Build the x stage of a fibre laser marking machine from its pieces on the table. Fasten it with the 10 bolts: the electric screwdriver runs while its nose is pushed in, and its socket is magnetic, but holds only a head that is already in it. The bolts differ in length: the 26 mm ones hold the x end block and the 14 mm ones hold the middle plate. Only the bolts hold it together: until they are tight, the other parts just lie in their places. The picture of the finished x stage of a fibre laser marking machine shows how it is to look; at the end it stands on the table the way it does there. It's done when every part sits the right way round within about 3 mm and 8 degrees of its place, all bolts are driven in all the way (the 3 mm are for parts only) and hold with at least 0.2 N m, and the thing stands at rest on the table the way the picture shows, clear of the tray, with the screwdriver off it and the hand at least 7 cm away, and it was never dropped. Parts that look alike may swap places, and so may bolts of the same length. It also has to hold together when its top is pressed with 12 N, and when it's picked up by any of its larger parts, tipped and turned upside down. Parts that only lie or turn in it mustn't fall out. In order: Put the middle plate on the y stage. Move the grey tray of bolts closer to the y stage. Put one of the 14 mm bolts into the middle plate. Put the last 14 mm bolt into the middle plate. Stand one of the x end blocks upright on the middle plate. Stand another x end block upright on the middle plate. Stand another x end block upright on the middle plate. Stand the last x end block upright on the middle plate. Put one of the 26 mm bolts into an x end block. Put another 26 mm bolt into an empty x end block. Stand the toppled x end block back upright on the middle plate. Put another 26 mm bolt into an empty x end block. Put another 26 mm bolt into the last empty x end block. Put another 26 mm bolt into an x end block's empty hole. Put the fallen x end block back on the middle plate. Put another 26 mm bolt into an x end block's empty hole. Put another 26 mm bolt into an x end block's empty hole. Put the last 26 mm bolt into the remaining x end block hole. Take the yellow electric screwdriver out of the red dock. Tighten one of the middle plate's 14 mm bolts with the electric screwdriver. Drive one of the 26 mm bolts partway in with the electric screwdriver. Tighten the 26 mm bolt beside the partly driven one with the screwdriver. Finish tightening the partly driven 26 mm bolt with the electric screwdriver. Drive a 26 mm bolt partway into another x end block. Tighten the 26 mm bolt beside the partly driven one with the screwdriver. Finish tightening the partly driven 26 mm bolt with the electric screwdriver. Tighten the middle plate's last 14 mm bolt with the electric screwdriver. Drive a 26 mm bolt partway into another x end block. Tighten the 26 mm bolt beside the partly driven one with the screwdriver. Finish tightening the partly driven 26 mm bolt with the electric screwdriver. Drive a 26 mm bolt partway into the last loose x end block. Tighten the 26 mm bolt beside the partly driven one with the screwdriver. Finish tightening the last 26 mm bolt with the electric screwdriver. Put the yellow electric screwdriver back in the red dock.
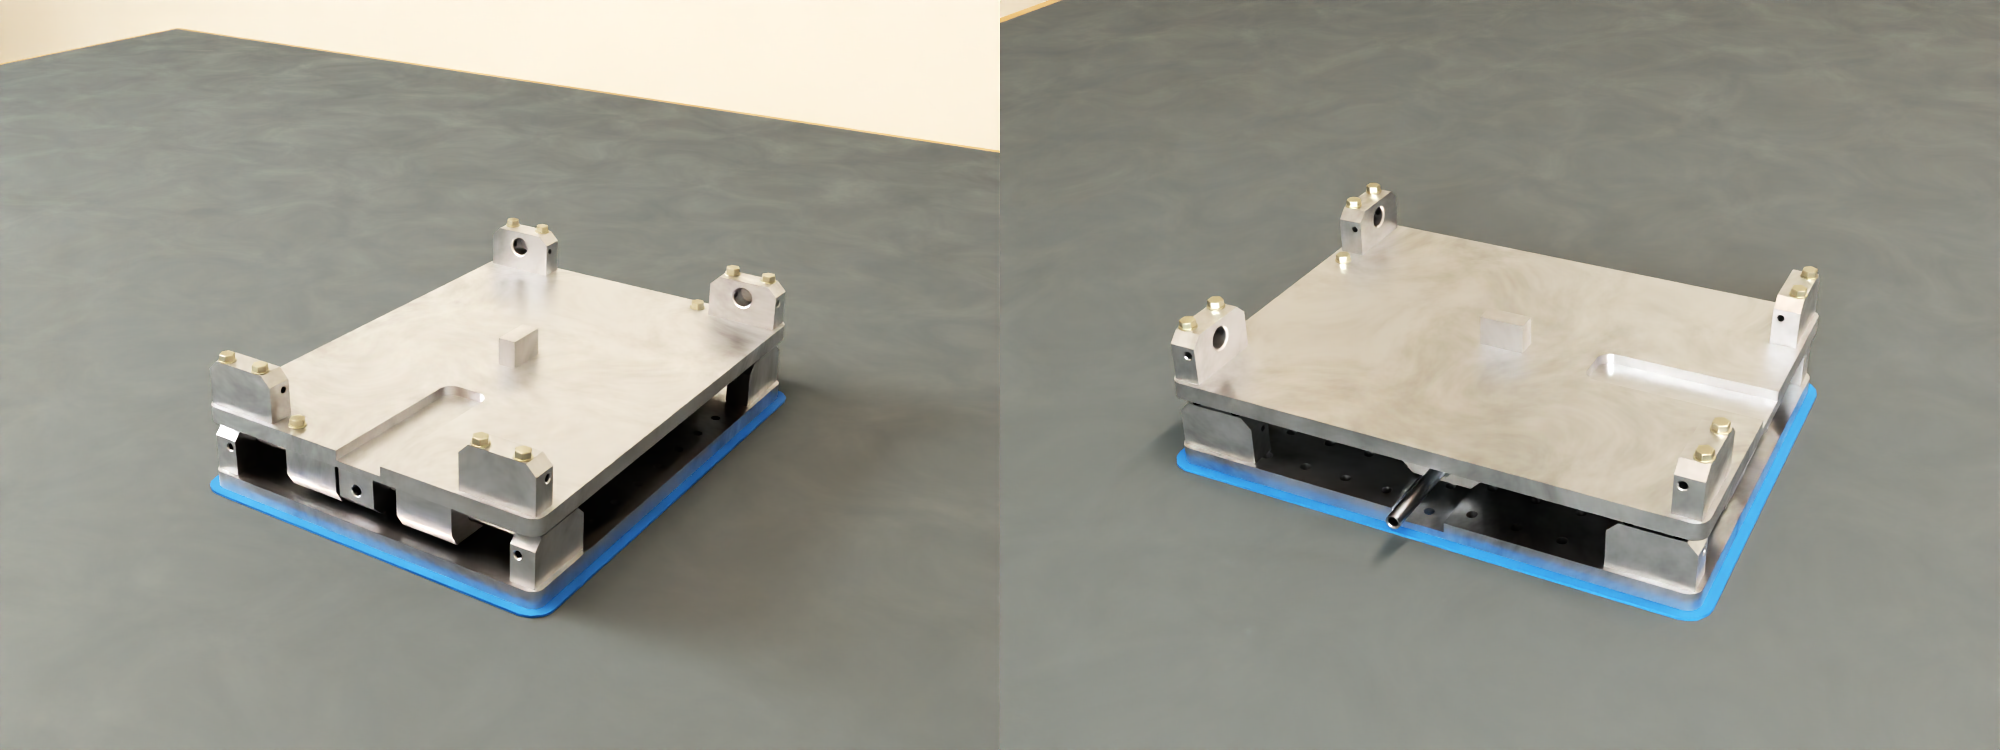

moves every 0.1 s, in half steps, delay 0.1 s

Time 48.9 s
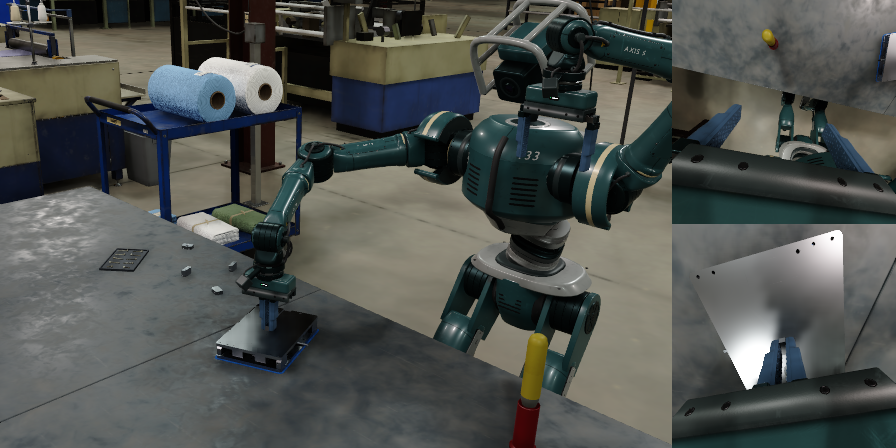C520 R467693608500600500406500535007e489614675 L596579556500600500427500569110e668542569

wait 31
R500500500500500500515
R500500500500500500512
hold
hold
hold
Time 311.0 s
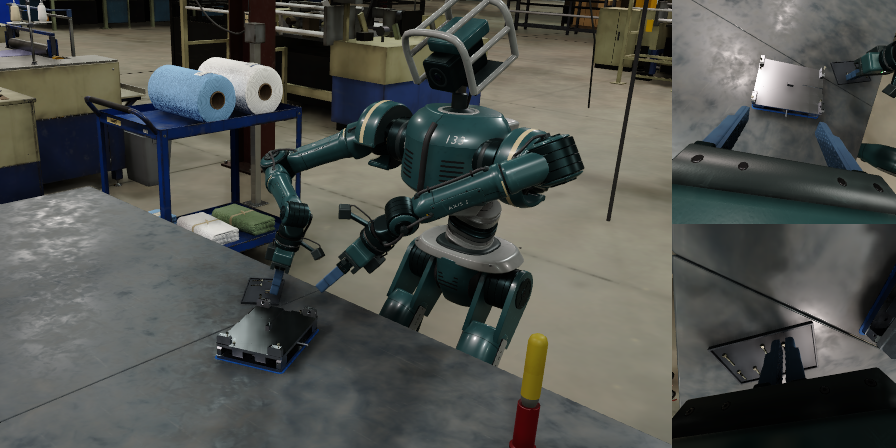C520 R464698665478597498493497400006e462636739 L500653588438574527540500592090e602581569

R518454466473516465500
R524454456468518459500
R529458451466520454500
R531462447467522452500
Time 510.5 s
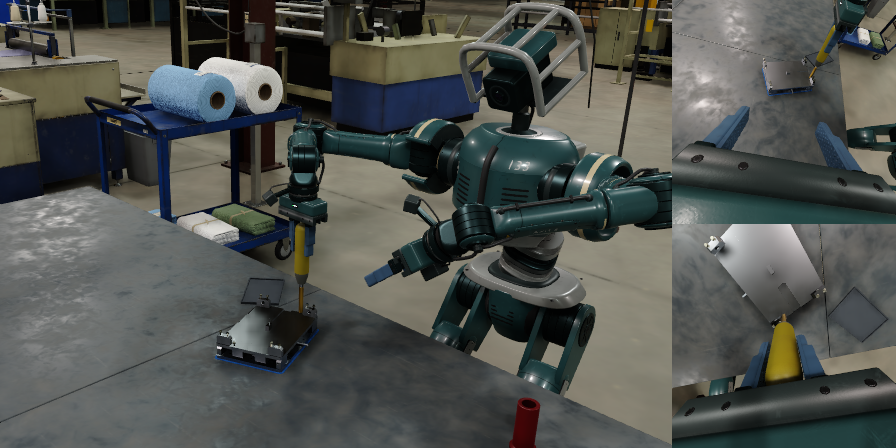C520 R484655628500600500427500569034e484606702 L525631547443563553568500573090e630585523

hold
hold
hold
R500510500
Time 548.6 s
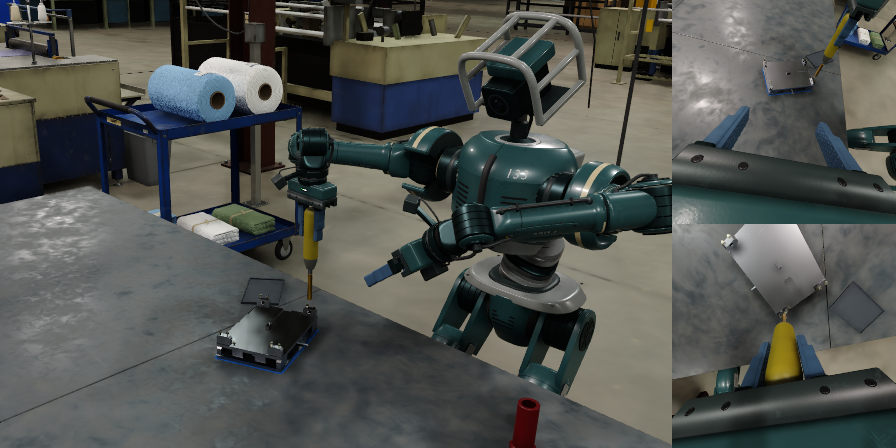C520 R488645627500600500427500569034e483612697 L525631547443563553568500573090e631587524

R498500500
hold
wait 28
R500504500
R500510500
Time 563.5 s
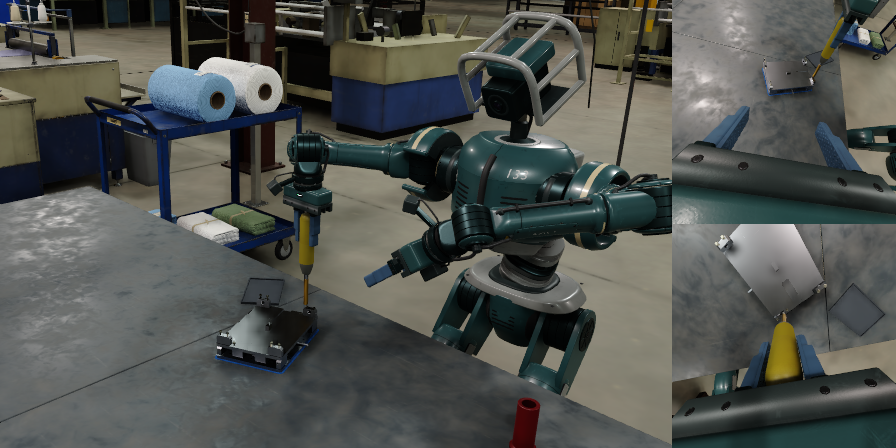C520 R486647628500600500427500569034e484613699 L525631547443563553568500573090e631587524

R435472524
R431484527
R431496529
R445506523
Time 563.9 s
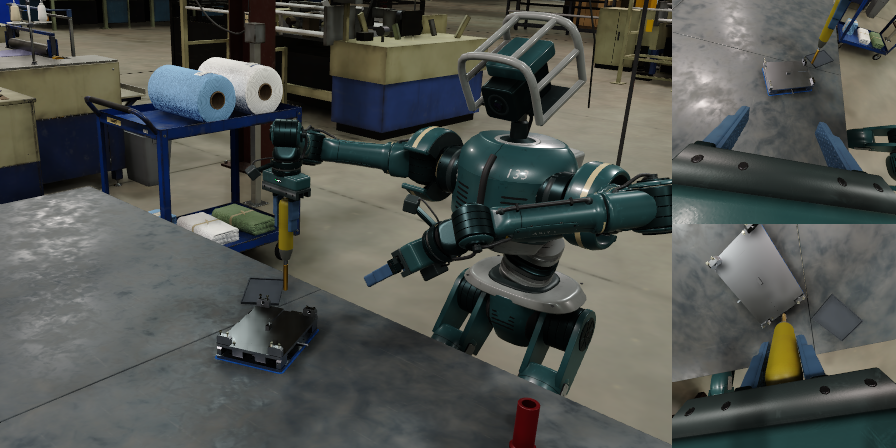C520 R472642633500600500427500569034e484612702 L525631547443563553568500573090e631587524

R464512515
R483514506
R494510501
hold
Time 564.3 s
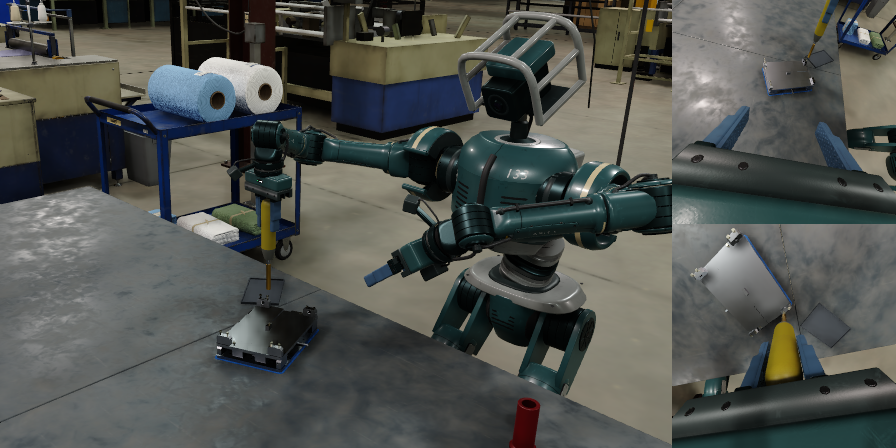C520 R464644636500600500427500569034e485612704 L525631547443563553568500573090e631587524

hold
hold
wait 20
R500502500
R500506498
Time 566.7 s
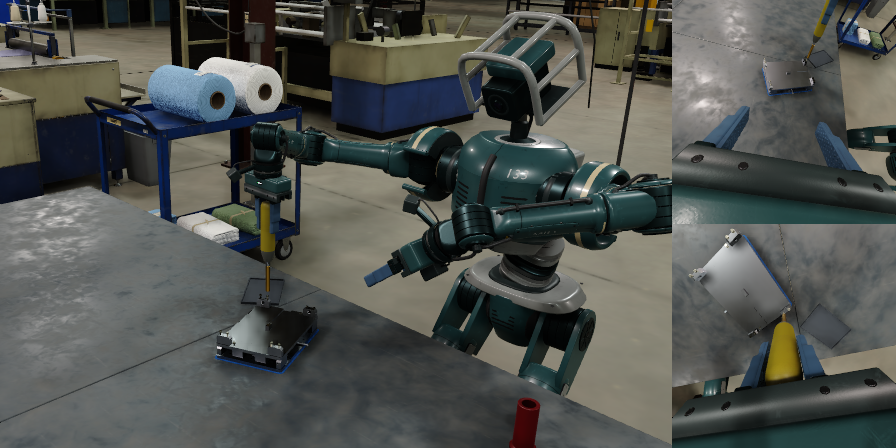C520 R464645636500600500427500569034e485613704 L525631547443563553568500573090e631587524

R498508498
R498508498
R500506500
hold
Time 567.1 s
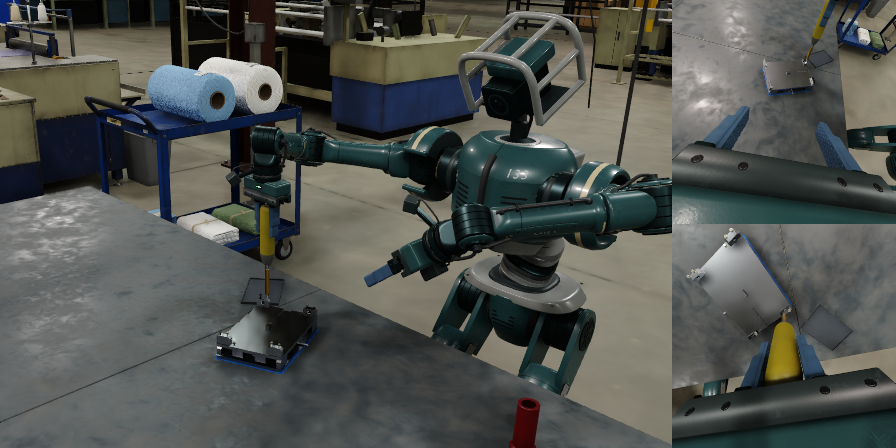C520 R463647636500600500427500569034e485613704 L525631547443563553568500573090e631587524

R500500500
hold
hold
R500498500
R502500500
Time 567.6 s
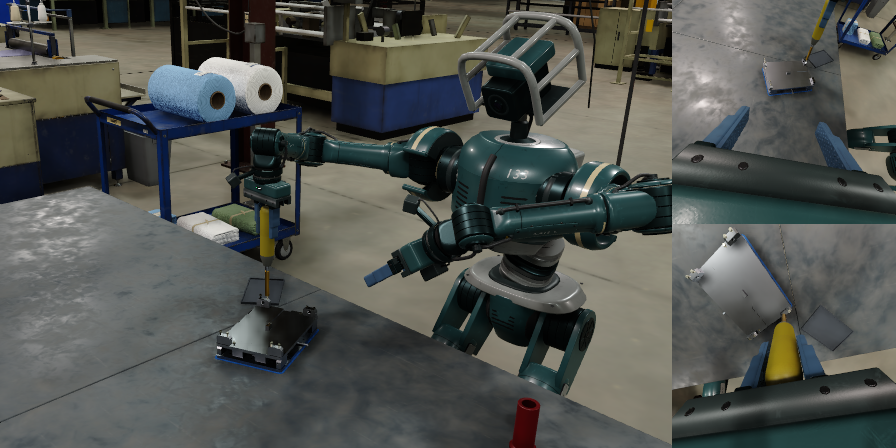C520 R463648636500600500427500569034e485613704 L525631547443563553568500573090e631587524

hold
hold
hold
hold
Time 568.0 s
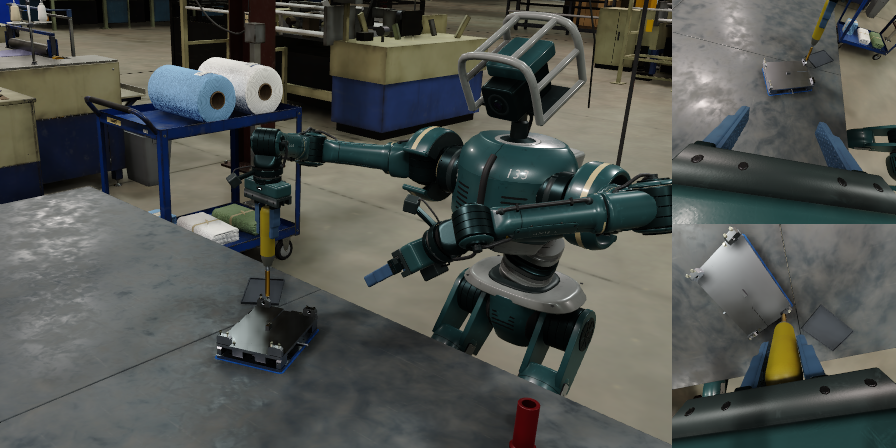C520 R464648636500600500427500569034e485613704 L525631547443563553568500573090e631587524

hold
hold
Re498520496
Le500500500
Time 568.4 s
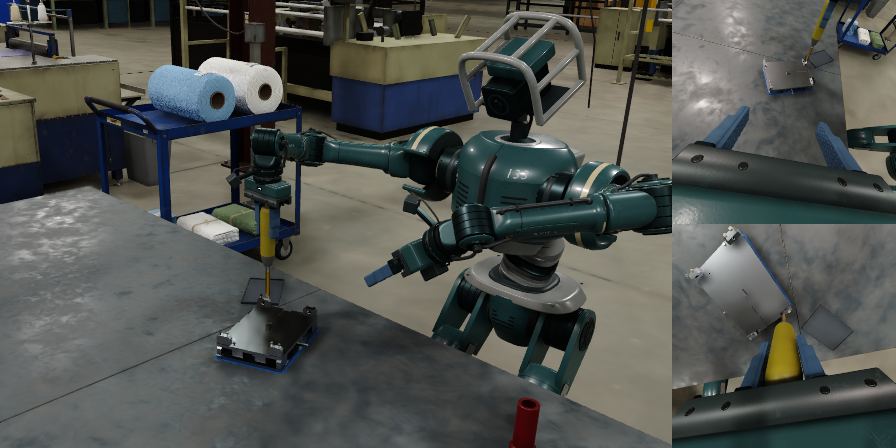C520 R464648636500600500427500569034e485613704 L525631547443563553568500573090e631587524

Re500510498
hold
hold
hold
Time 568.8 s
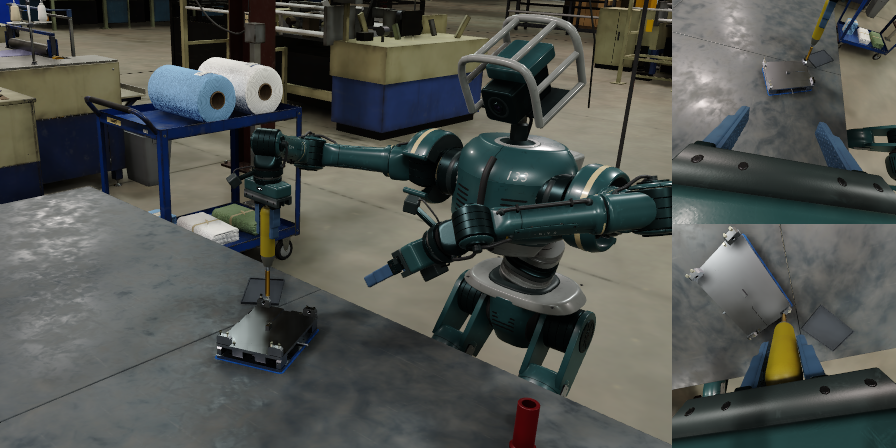C520 R464648636500600500427500569034e485616703 L525631547443563553568500573090e631588524

hold
hold
hold
hold
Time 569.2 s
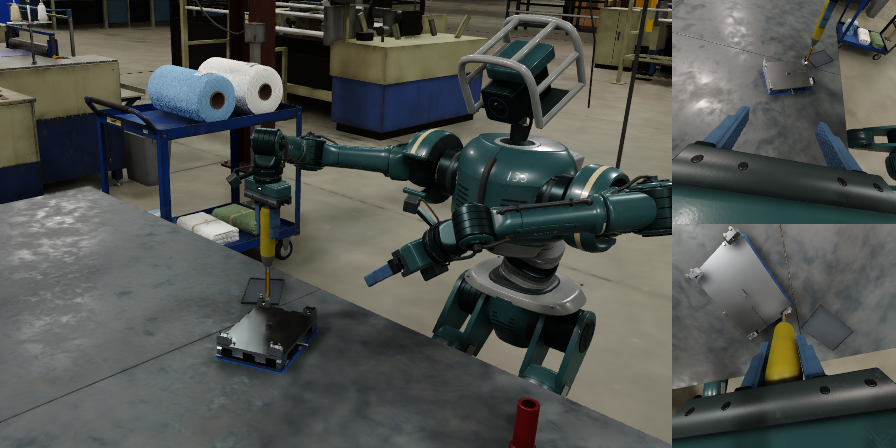C520 R464648636500600500427500569034e485616703 L525631547443563553568500573090e631588524

hold
hold
R498498500
hold
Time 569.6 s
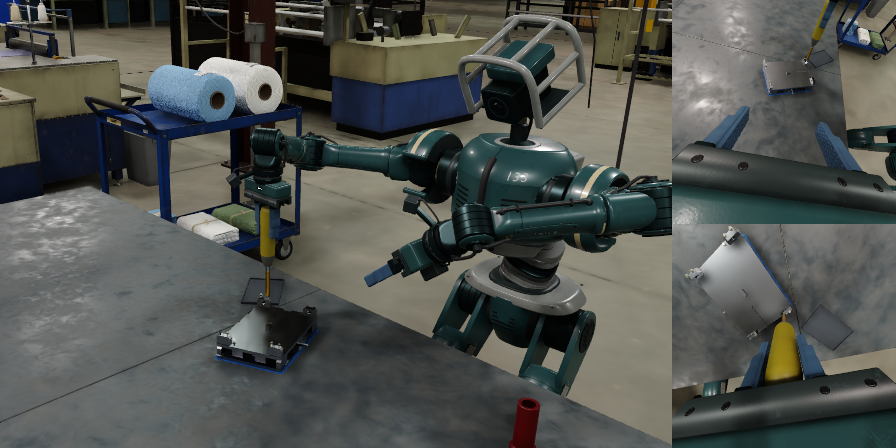C520 R464648636500600500427500569034e485616703 L525631547443563553568500573090e631588524

R498498502
hold
hold
hold
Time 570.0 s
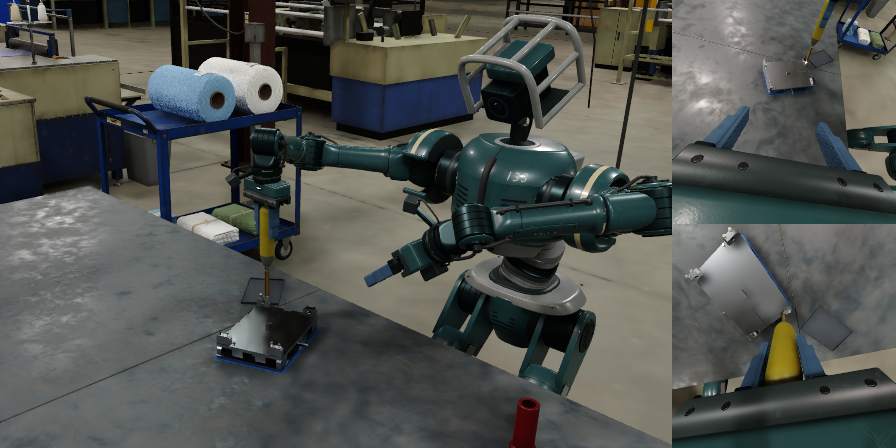C520 R463648636500600500427500569034e485616703 L525631547443563553568500573090e631588524

hold
hold
hold
hold
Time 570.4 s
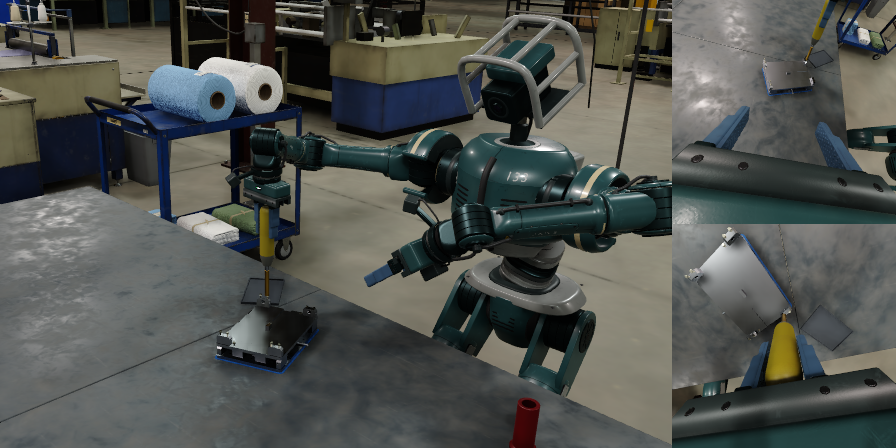C520 R463648636500600500427500569034e485616703 L525631547443563553568500573090e631588524

Re500512498
hold
hold
hold
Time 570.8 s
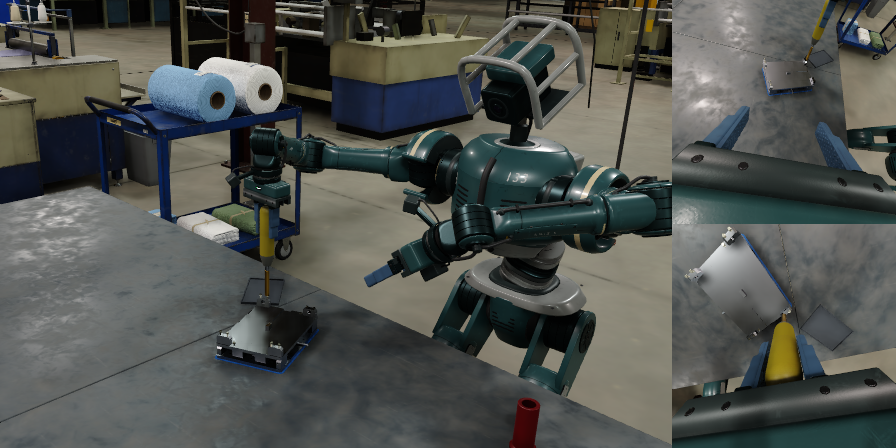C520 R463648636500600500427500569034e485617703 L525631547443563553568500573090e631588524

hold
hold
hold
hold
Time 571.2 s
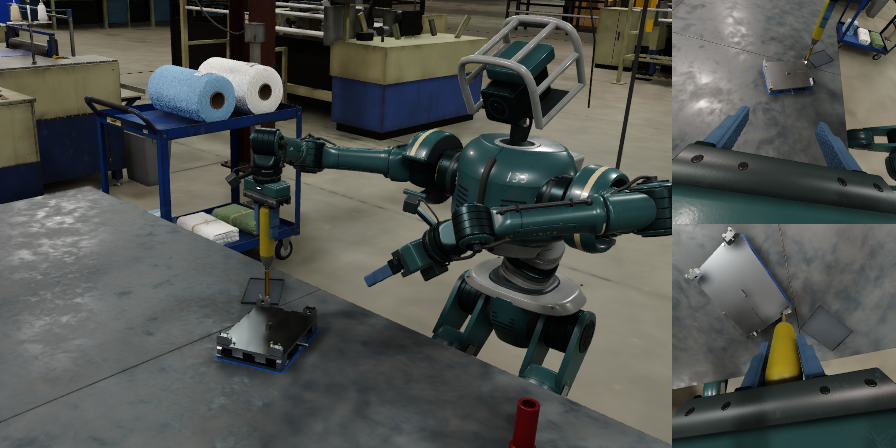C520 R463648636500600500427500569034e485617703 L525631547443563553568500573090e631588524

hold
hold
hold
hold
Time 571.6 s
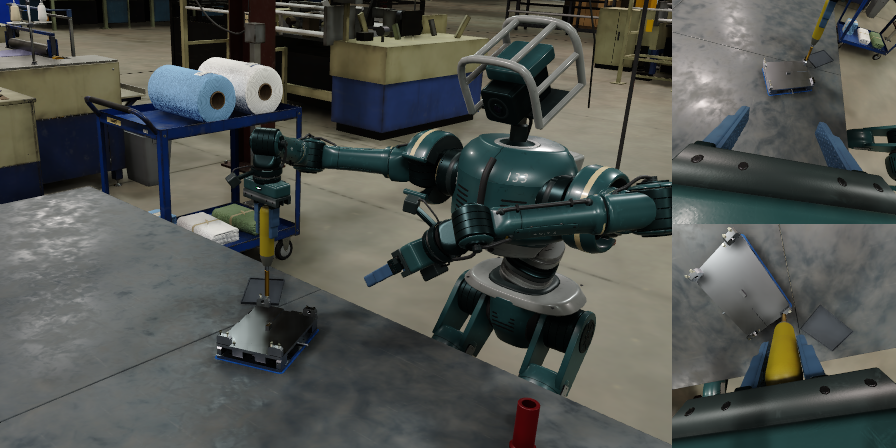C520 R463648636500600500427500569034e485617703 L525631547443563553568500573090e631588524

hold
hold
hold
R502500498
hold
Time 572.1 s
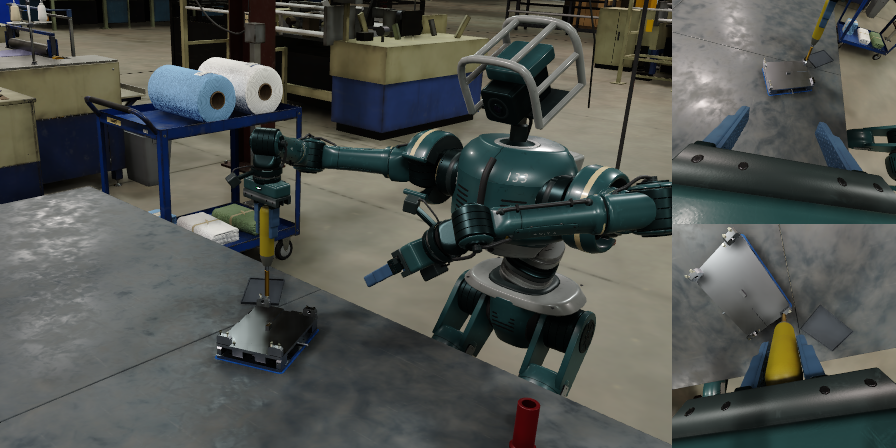C520 R463648636500600500427500569034e485617703 L525631547443563553568500573090e631588524

R504500498
hold
R500498500
R500498500
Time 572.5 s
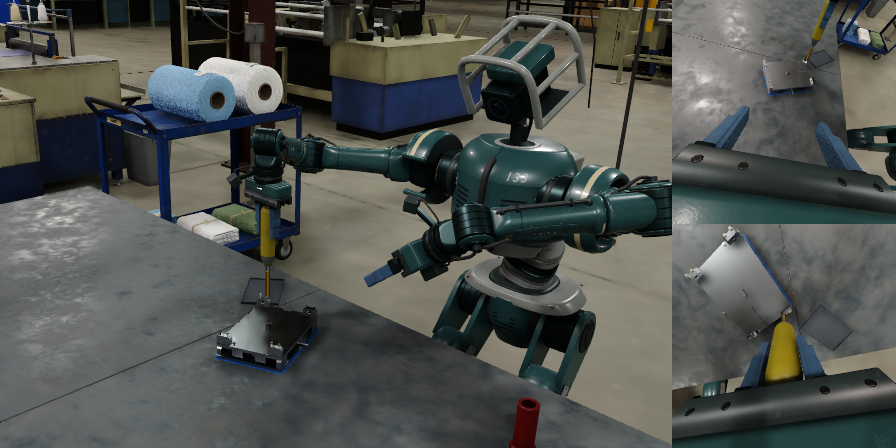C520 R464648636499600501427499569034e485617703 L525631547443563553568500573090e631588524

hold
hold
hold
Re500510498
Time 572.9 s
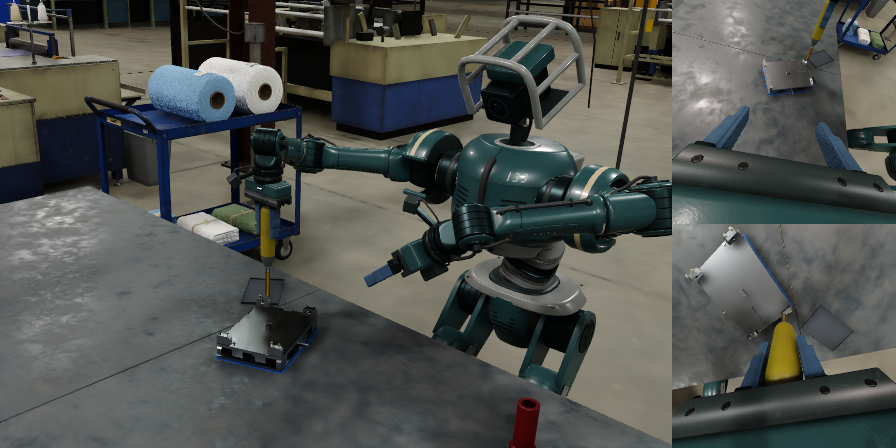C520 R464648636500600500427500569034e485617703 L525631547443563553568500573090e631588524

hold
hold
hold
hold
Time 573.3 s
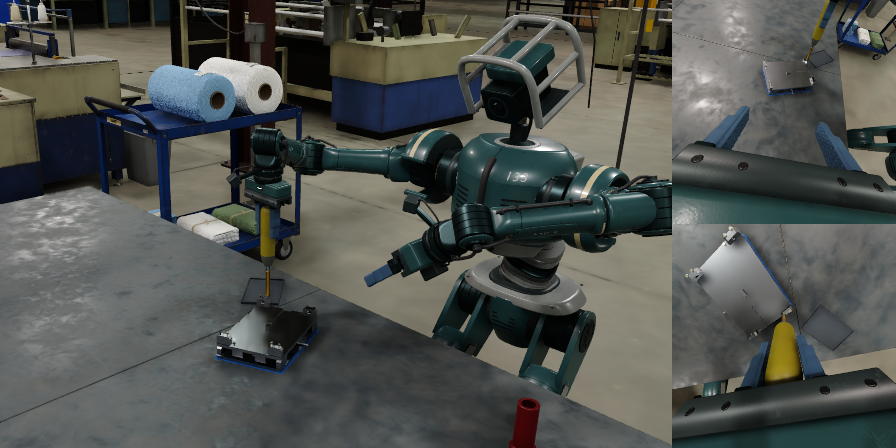C520 R464648636500600500427500569034e485619702 L525631547443563553568500573090e631588524

hold
hold
hold
hold
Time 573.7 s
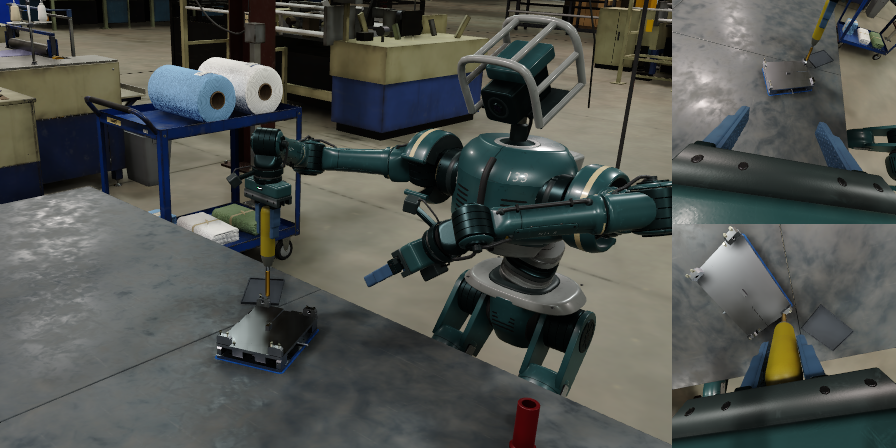C520 R464648636500600500427500569034e485619702 L525631547443563553568500573090e631588524

hold
hold
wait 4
R498500502
R496498502
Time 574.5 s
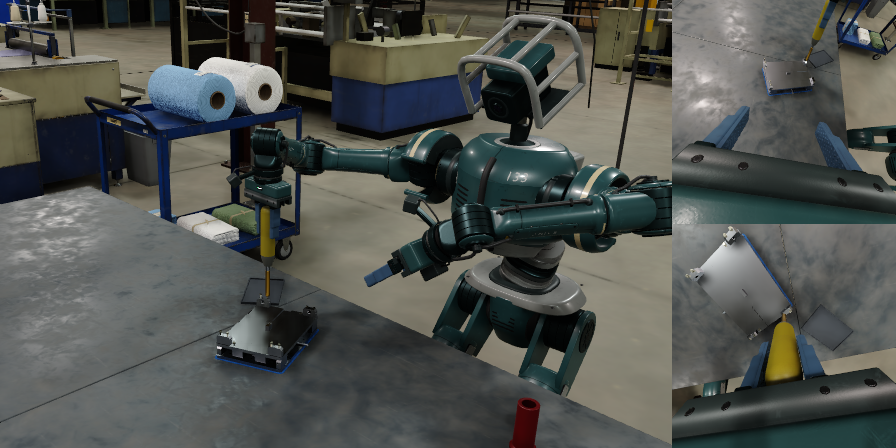C520 R464648636500600500427500569034e485619702 L525631547443563553568500573090e631588524

hold
hold
hold
hold
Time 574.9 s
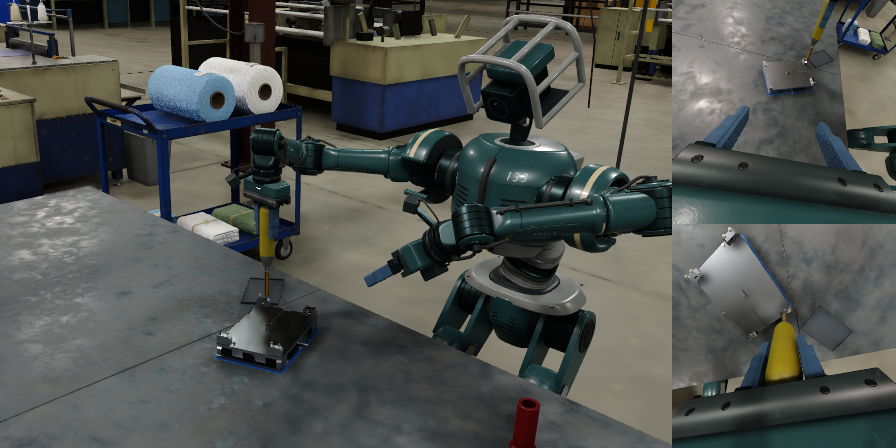C520 R463648636500600500427500569034e485619702 L525631547443563553568500573090e631588524

hold
hold
hold
Re500508498
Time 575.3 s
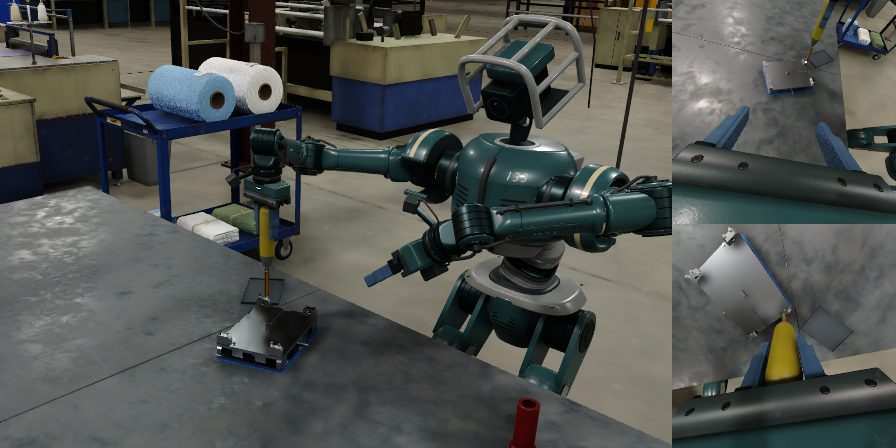C520 R463648636500600500427500569034e485619702 L525631547443563553568500573090e631588524

hold
hold
hold
R500498500
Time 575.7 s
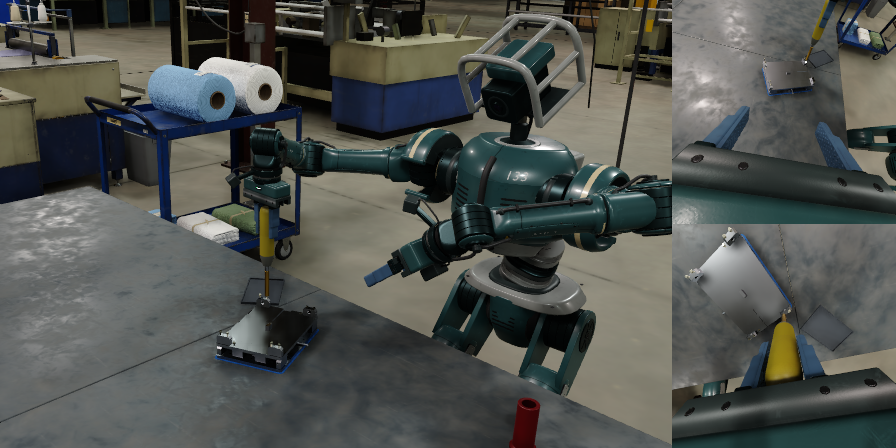C520 R463648636500600500427500569034e485620702 L525631547443563553568500573090e631588524

hold
hold
hold
hold
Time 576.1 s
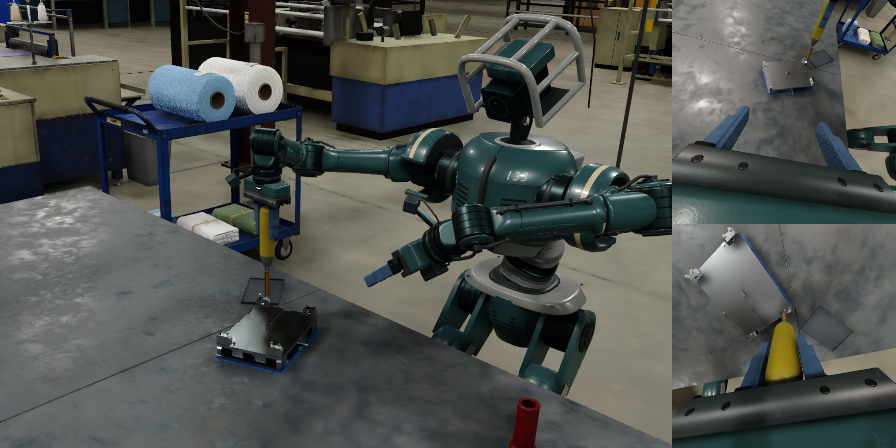C520 R463648636500600500427500569034e485620702 L525631547443563553568500573090e631588524

hold
hold
hold
R500502500
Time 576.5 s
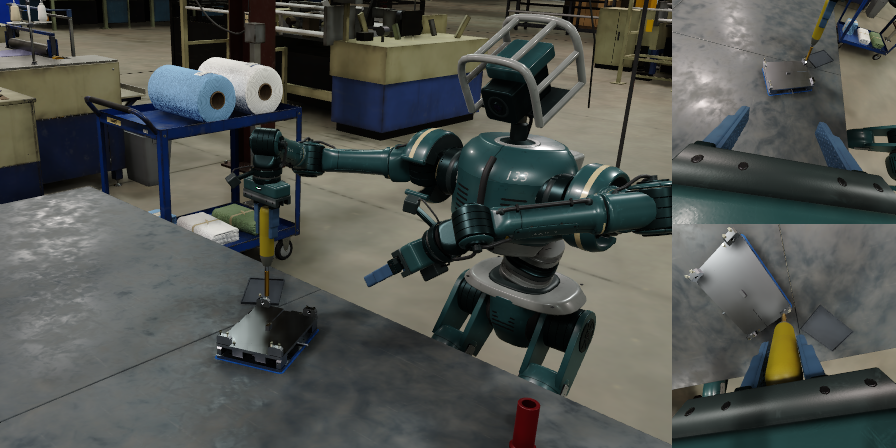C520 R463648636500600500427500569034e485620702 L525631547443563553568500573090e631588524

R502506500
R502512498
hold
R502508496
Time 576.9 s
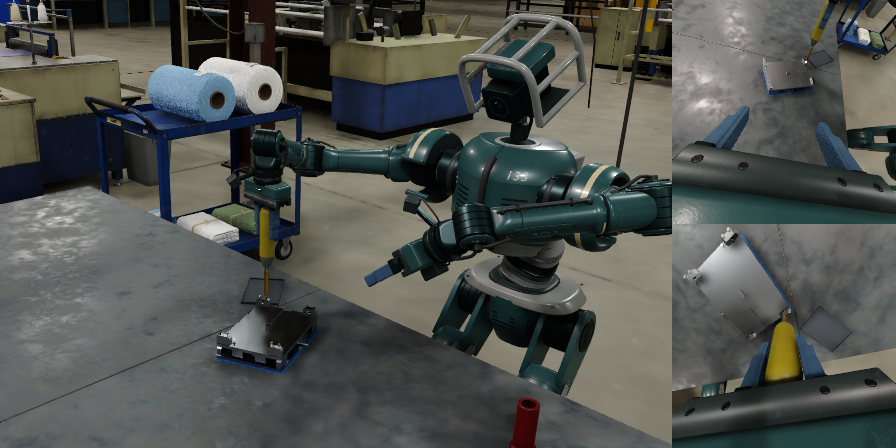C520 R463649636499600501427499569034e485620702 L525631547443563553568500573090e631588524

R502508496
R502510498
hold
hold
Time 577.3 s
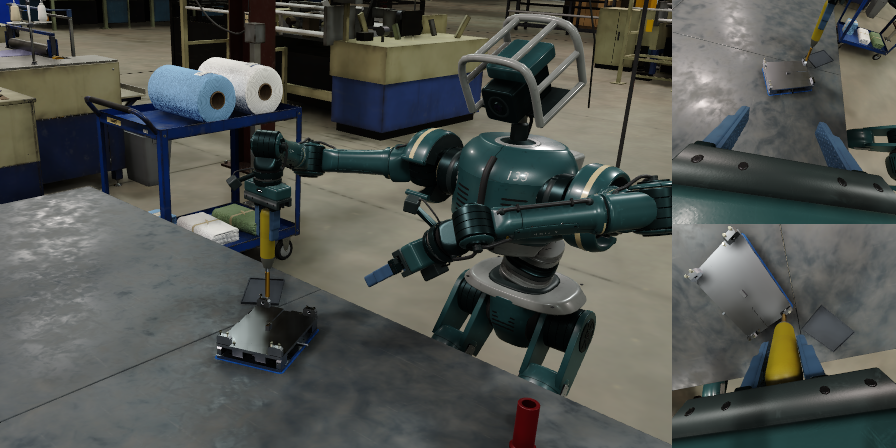C520 R464649636500600500427499569034e485620702 L525631547443563553568500573090e631588524

R500510498
hold
R500510500
R500510502
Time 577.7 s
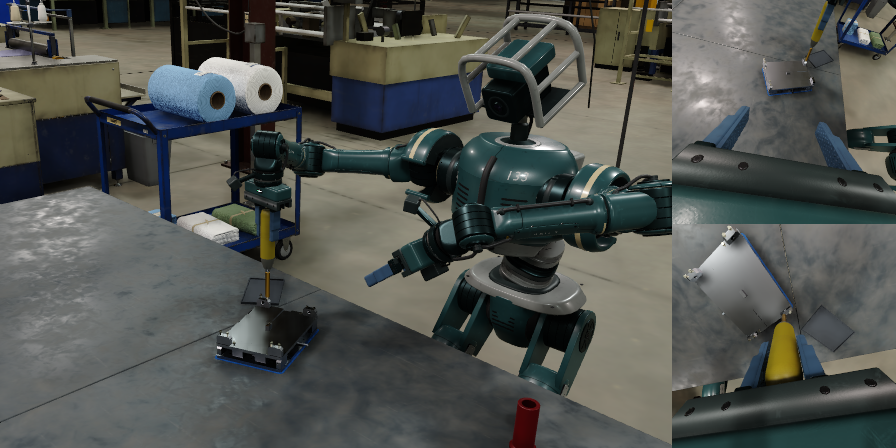C520 R464649636499600501427499569034e485620702 L525631547443563553568500573090e631588524

hold
R500510502
R498512500
hold
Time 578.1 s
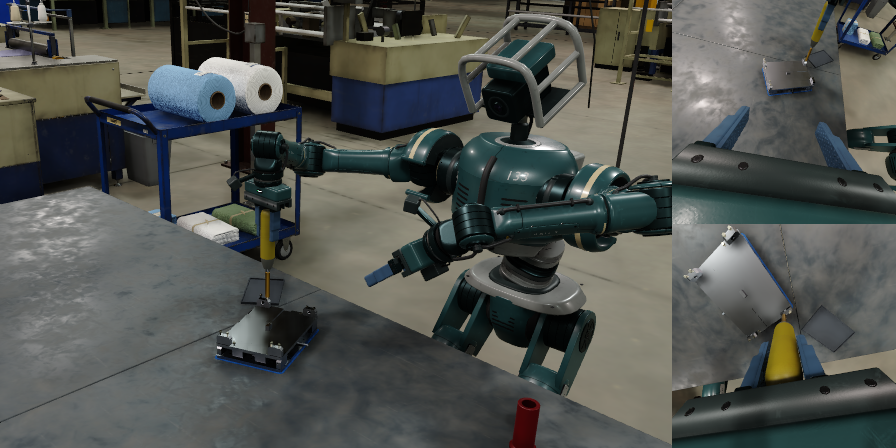C520 R464650636500600500427500569034e485620702 L525631547443563553568500573090e631588524

hold
R498510498
hold
hold
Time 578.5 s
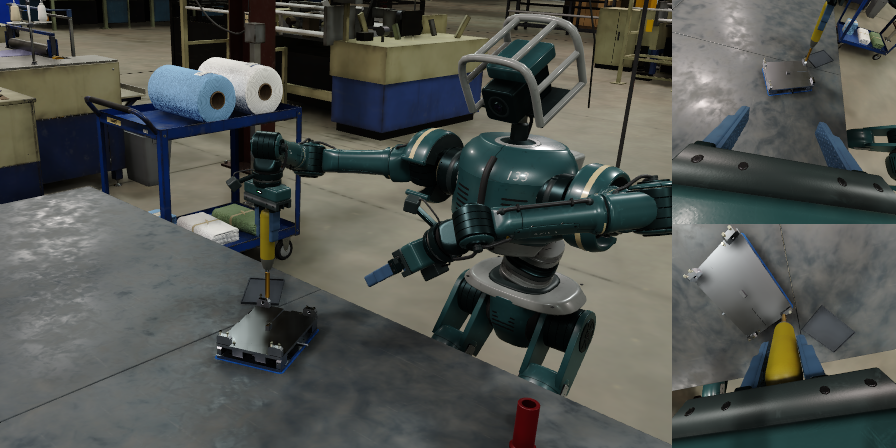C520 R463650636500600500427500569034e485620702 L525631547443563553568500573090e631588524

R500512500
hold
hold
hold
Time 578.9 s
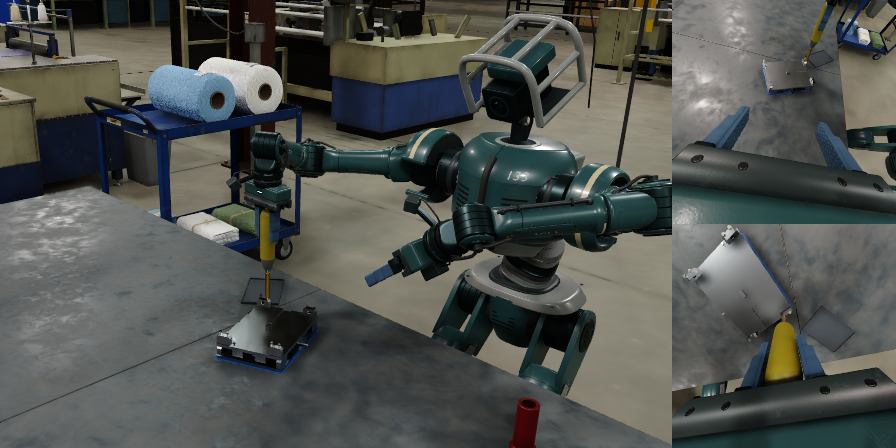C520 R464650636500600500427499569034e485620702 L525631547443563553568500573090e631588524

hold
hold
R500506500e500524496
R500496500
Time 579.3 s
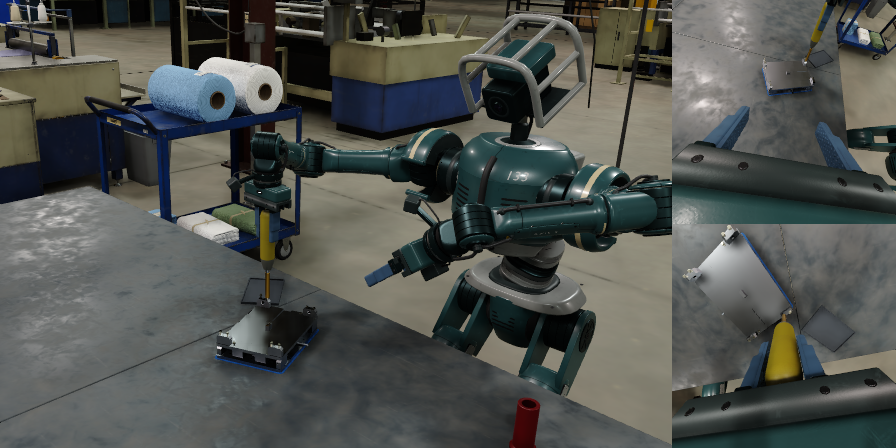C520 R464650636500600500427500569034e485620702 L525631547443563553568500573090e631588524

R500486500
R500478500e498484500
R500474500
hold
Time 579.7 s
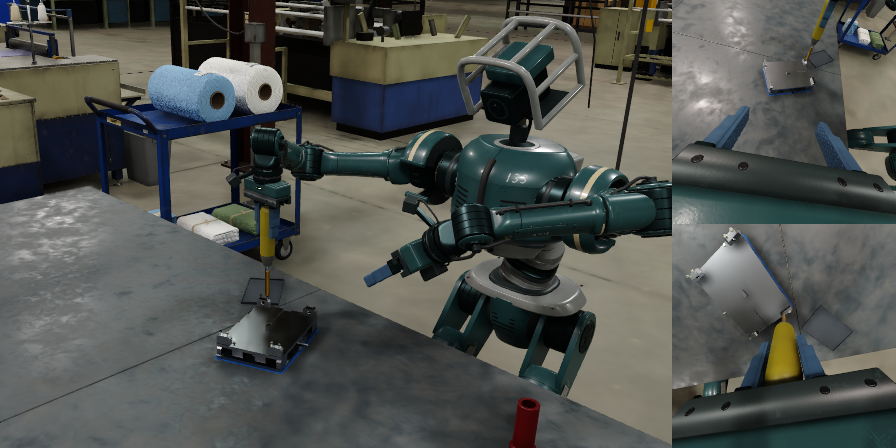C520 R463647636500600500427500569034e484622701 L525631547443563553568500573090e631588524

R500494500
R500498500
hold
hold
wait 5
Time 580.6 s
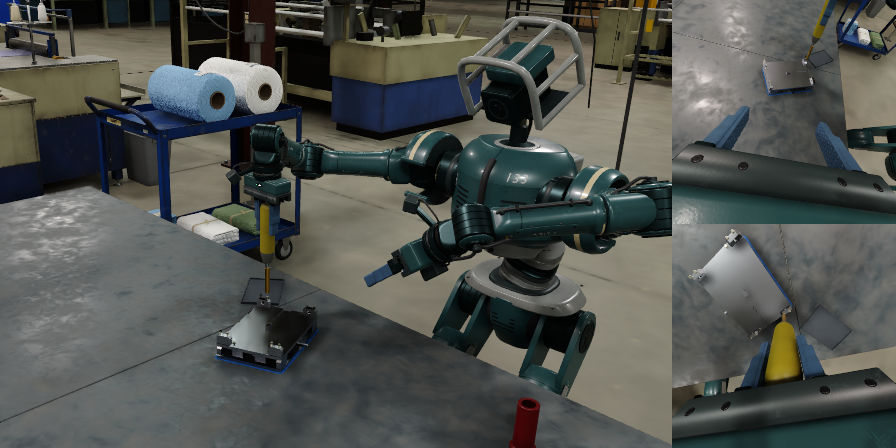C520 R463646636500600500427500569034e484621700 L525631547443563553568500573090e631588524

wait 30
R496498502
R487498505
R483500508
R483500508
R487502505
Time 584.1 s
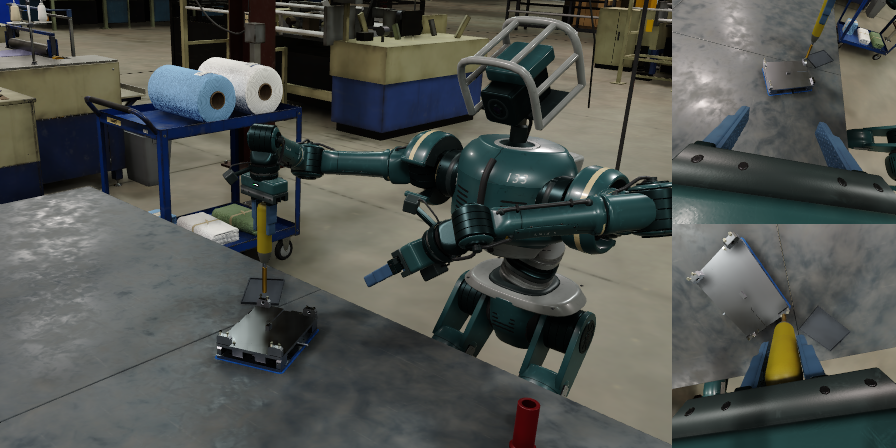C520 R461646637500600500427500569034e484621701 L525631547443563553568500573090e631588524

R494502501
R500504500
hold
R500500500
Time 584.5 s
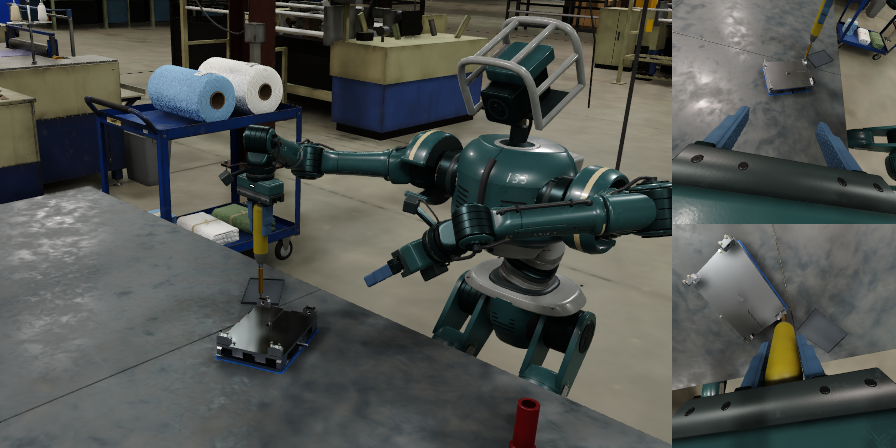C520 R459647637500600500427500569034e484621701 L525631547443563553568500573090e631588524

R500500500
hold
hold
hold
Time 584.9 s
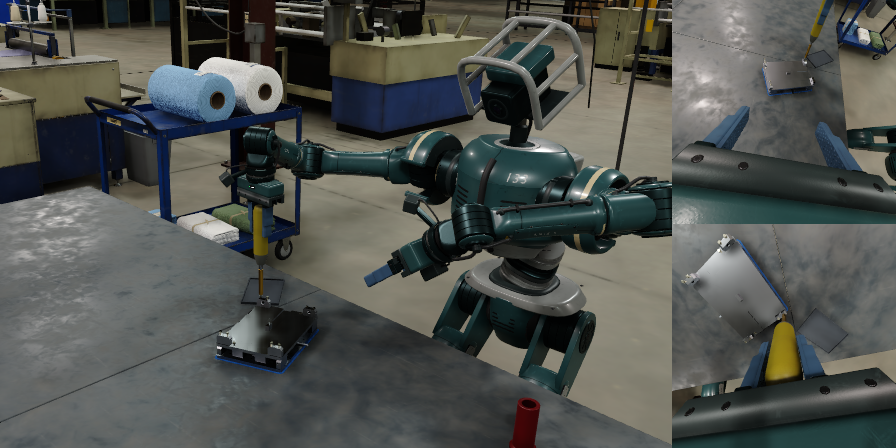C520 R459648637500600500427500569034e485621701 L525631547443563553568500573090e631588524

R500498500
R500500500
hold
hold
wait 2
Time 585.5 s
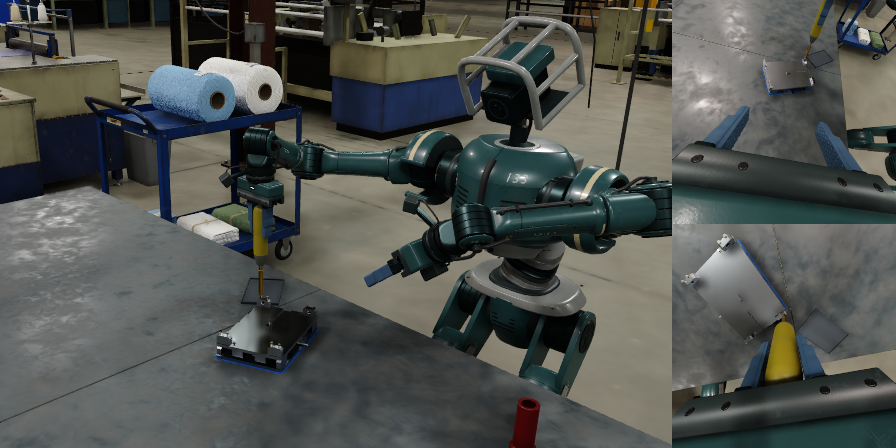C520 R459648637500600500427500569034e485621701 L525631547443563553568500573090e631588524

Re500508498
hold
hold
hold
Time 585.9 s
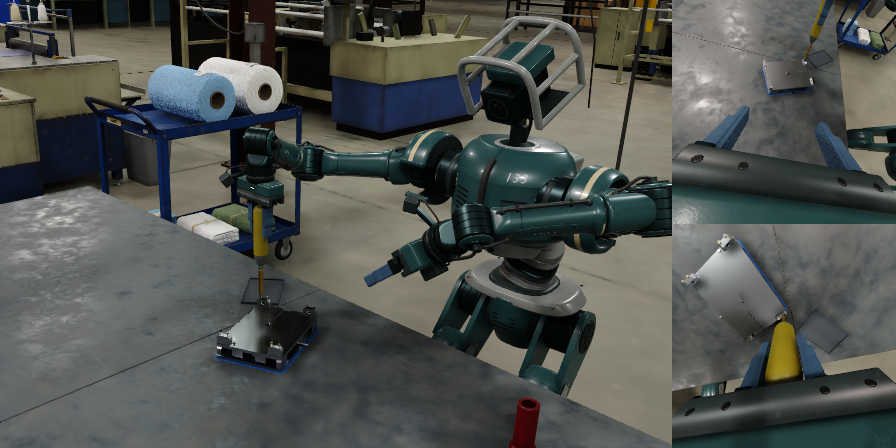C520 R459648637500600500427500569034e485622701 L525631547443563553568500573090e631588524

hold
hold
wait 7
R500502500
R500508500
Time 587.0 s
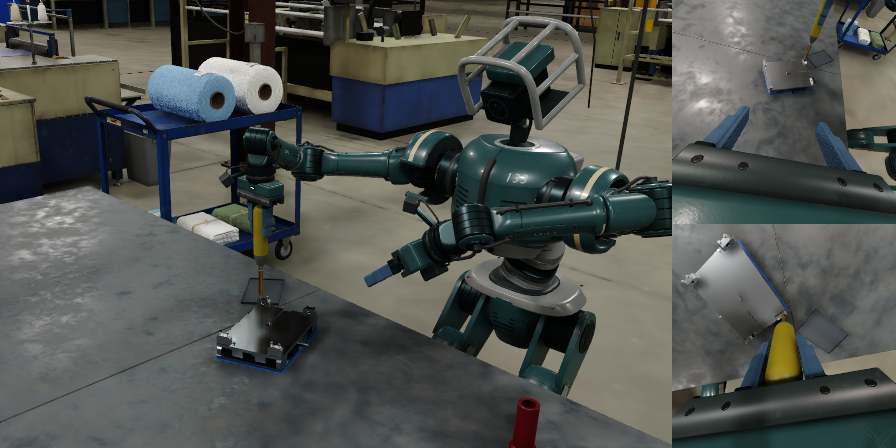C520 R459648637500600500427500569034e485622701 L525631547443563553568500573090e631588524

R502512502
R500514500
R500510500
hold
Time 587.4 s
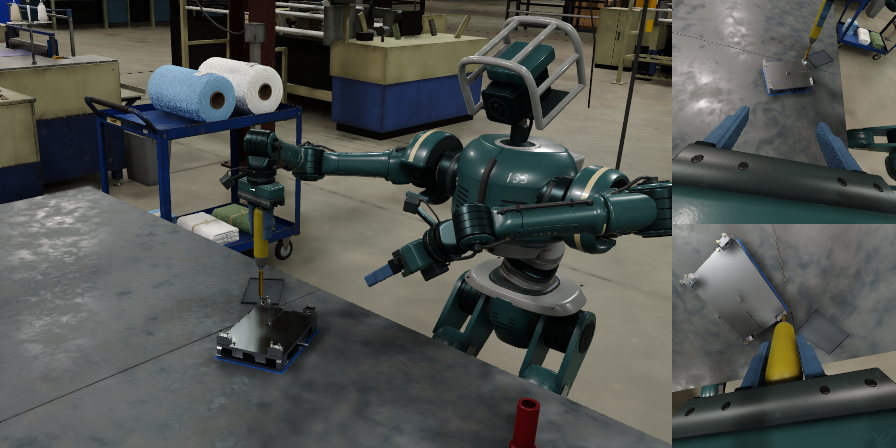C520 R460649637500600500427500569034e485622702 L525631547443563553568500573090e631588524

R500510500
hold
R500510500
R500510500
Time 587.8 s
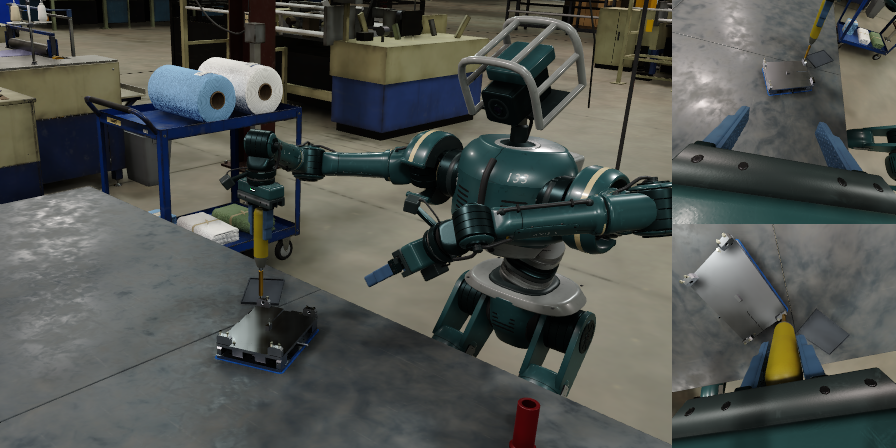C520 R460649637500600500427500569034e485623701 L525631547443563553568500573090e631588524

hold
R500512500
hold
hold
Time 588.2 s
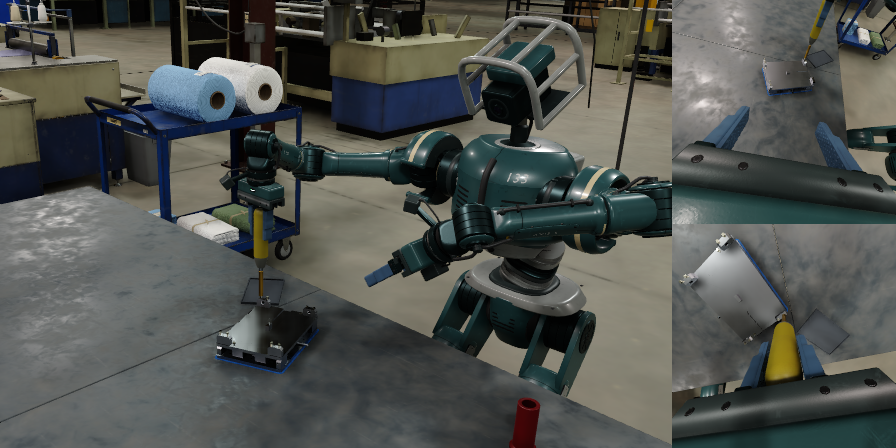C520 R460650637500600500427500569034e485623702 L525631547443563553568500573090e631588524

hold
hold
hold
hold
